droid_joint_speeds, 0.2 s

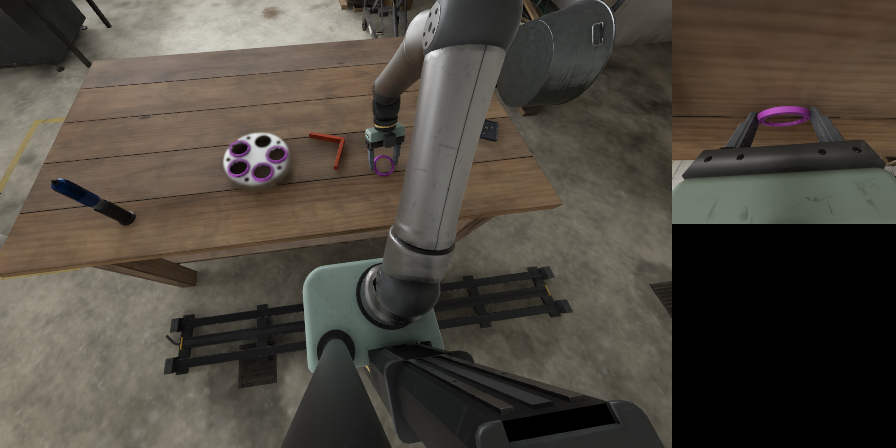R joints 14 36 8 105 -12 62 -7, 459 -82 21, -38 -6 -92, 15 -99 0, 74. Torso joints 405. Base. Camera -9 142 632, 40 -5 -91, -13 -99 0

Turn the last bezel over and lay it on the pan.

[0.20, -0.37, 0.08, 0.60, 0.09, -1.11, -0.11, 0.34, 0.000, 0.000, 0.000, 0.00]
